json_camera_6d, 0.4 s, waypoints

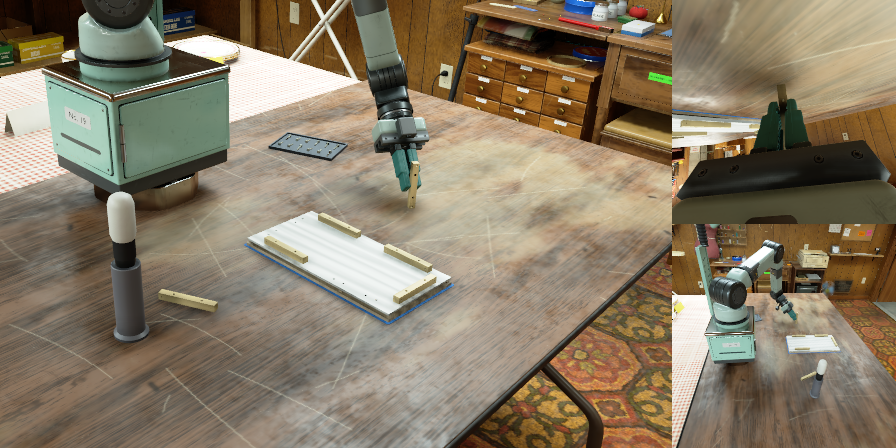R 139 -77 1492, 18 95 -26, 95 -10 29, 10. Camera 655, 5 -89 -46
{"arm": {"position": [0.139, -0.077, 1.492], "rotation": [-0.248, 0.304, 0.920, 0.952, -0.098, 0.290], "gripper": 0.010}}

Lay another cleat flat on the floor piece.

{"arm": {"position": [0.130, -0.097, 1.474], "rotation": [-0.212, 0.213, 0.954, 0.964, -0.113, 0.239], "gripper": 0.000}}
